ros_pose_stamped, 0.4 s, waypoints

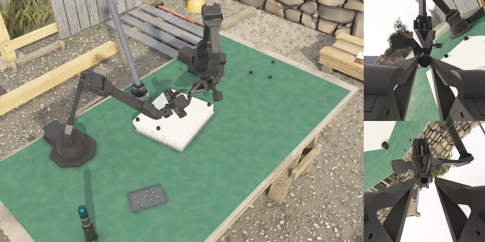R 327 33 190, -1 100 0, -71 -1 70, 34. L 328 58 185, 0 -100 0, -71 0 -71, 18. Camera 1256 -977 1271, -51 53 -67, 73 69 -1
right_pose: {position: {x: 0.3274, y: 0.0332, z: 0.1905}, orientation: {x: -0.276, y: 0.652, z: 0.653, w: 0.268}}
right_gripper: {position: 0.0338}
left_pose: {position: {x: 0.3283, y: 0.0580, z: 0.1854}, orientation: {x: 0.272, y: -0.654, z: 0.653, w: 0.270}}
left_gripper: {position: 0.0183}

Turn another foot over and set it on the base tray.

right_pose: {position: {x: 0.3271, y: 0.0408, z: 0.1901}, orientation: {x: -0.277, y: 0.652, z: 0.653, w: 0.268}}
right_gripper: {position: 0.0337}
left_pose: {position: {x: 0.3283, y: 0.0580, z: 0.1854}, orientation: {x: 0.272, y: -0.653, z: 0.653, w: 0.270}}
left_gripper: {position: 0.0140}
